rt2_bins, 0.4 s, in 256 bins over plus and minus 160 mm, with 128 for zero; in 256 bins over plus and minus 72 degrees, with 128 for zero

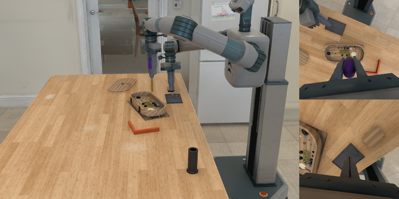R 439 -148 817, -3 21 -98, -81 -57 -9, 2. L 567 57 994, -3 -2 -100, -50 87 0, 34. Base. Camera 645 1947 1562, -3 -93 -36, -100 4 -1

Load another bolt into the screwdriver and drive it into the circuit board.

0 129 129 135 140 105 193 249 123 125 129 127 127 129 198 128 128 128
